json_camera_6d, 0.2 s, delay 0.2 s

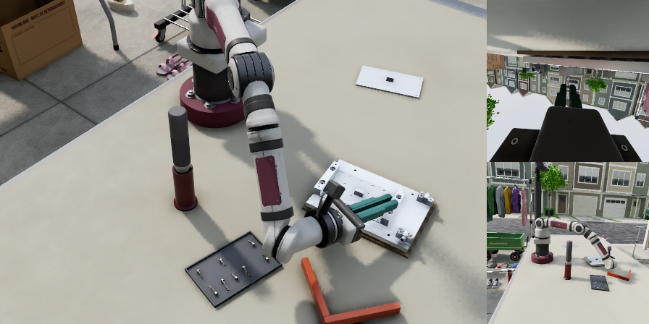R 269 75 1022, 85 -23 48, -51 -61 61, 6. Camera 821, 1 -72 -69
{"arm": {"position": [0.269, 0.075, 1.022], "rotation": [-0.151, 0.761, 0.631, -0.511, -0.607, 0.609], "gripper": 0.006}}

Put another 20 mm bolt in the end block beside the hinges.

{"arm": {"position": [0.270, 0.080, 1.024], "rotation": [-0.151, 0.761, 0.631, -0.511, -0.607, 0.609], "gripper": 0.000}}
